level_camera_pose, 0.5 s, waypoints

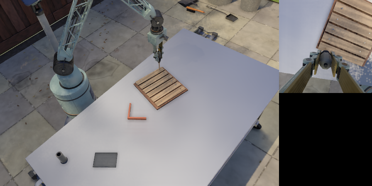R 16 1241 1330, 1 100 -1, -66 0 -75, 31. Base. Camera 1404, -8 78 62, 99 10 0
R504810582501600499434500425031 B500500500

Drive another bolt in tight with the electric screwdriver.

R504811582500600499434500425015
